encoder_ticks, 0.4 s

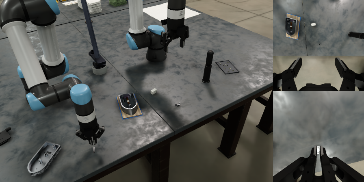R joints 1 21 113 134 90 -158, 587 -273 47, -1 0 -100, 36 93 0, 8. L joints 8 -2 93 92 90 8, 516 221 336, 0 0 -100, 0 100 0, 85. Camera 1306 -400 865, -70 36 -62, 49 87 -5
2063,2286,3338,3575,3071,254,8,2138,2028,3111,3091,3072,2139,85

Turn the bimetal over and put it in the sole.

2064,2297,3345,3593,3071,266,9,2138,2028,3111,3091,3072,2139,85
